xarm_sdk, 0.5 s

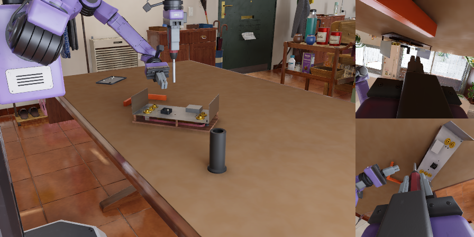R 531 -58 1001, 0 1 -100, -22 -98 -1, 28. L 536 42 839, -15 -91 -40, 99 -16 -1, 2. Base. Camera -7 -1072 1155, 45 82 -35, 88 -48 -2
right.set_servo_cartesian([531.0, -57.5, 1001.1, -179.6, 0.2, -12.5])
right.set_gripper_position(256)
left.set_servo_cartesian([535.9, 42.4, 838.8, -179.3, 66.5, 81.6])
left.set_gripper_position(15)
base.move(0.0, 0.0, 0.0)

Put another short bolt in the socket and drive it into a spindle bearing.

right.set_servo_cartesian([530.9, -57.5, 1001.8, -179.6, 0.2, -12.5])
right.set_gripper_position(0)
left.set_servo_cartesian([539.2, -22.6, 842.9, -179.8, 74.5, 77.6])
left.set_gripper_position(0)
